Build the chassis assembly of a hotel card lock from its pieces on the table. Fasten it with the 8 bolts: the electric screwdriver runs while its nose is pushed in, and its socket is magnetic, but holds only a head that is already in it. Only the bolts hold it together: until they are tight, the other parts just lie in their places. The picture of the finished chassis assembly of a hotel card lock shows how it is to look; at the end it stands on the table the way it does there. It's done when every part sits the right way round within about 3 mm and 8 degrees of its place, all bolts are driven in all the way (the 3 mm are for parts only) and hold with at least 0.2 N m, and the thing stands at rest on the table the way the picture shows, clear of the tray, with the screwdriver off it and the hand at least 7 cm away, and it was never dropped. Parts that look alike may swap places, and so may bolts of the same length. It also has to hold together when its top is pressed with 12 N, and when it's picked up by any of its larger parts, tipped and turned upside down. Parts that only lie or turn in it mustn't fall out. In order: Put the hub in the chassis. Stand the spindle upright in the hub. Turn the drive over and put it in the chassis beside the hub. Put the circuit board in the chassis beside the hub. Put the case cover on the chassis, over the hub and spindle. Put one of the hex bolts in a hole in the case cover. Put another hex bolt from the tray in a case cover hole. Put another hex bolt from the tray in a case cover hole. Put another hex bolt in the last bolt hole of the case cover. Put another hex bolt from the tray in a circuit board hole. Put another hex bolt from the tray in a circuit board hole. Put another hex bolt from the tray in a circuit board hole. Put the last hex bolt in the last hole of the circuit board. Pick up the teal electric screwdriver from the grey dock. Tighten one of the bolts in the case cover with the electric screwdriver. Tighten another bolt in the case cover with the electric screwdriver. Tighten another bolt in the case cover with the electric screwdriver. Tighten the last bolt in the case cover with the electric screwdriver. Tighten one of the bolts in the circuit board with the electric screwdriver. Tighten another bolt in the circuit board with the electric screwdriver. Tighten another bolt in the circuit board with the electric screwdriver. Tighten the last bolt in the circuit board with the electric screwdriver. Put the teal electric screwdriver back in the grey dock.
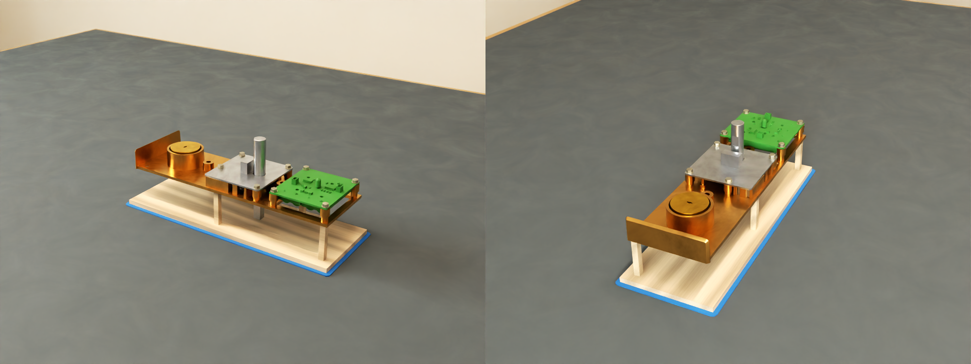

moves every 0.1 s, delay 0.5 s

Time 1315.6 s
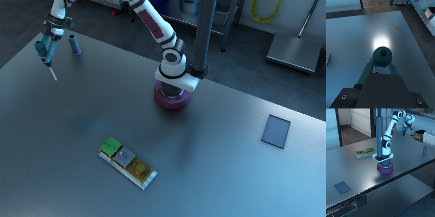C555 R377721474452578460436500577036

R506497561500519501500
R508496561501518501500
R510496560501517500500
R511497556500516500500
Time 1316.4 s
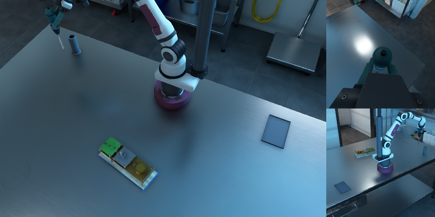C555 R378719520439578485477500597036

R502498508500502500500
R501499502
hold
hold
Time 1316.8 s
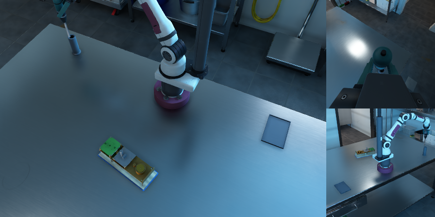C555 R382718536436577495492500600036

hold
hold
hold
hold
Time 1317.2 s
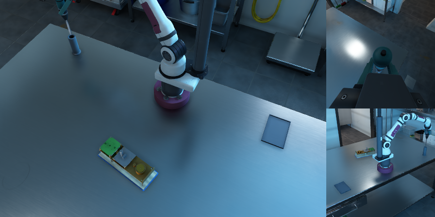C555 R382718538436577496494500600036

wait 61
R500501500
R500505500
R500510500
R500515500
R500520501
R500524501
R501526501
R501528501
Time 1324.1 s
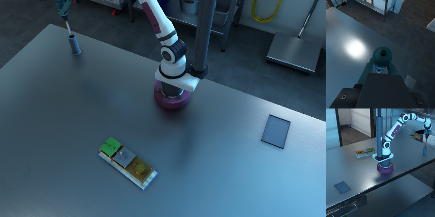C555 R382720538436577496494500600036

R500529501
R500528500
R500523500
R501518500
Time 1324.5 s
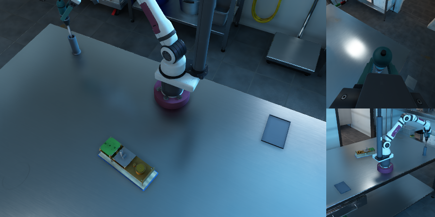C555 R382728538436577496494500600036

R501513500
R501509500
R500506500
R500504500
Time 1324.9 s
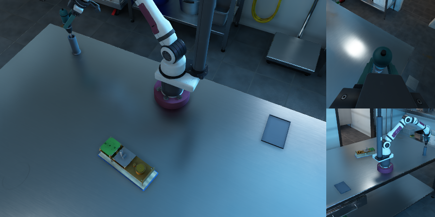C555 R382741538436577496494500600036

R500503499
hold
hold
R501500500
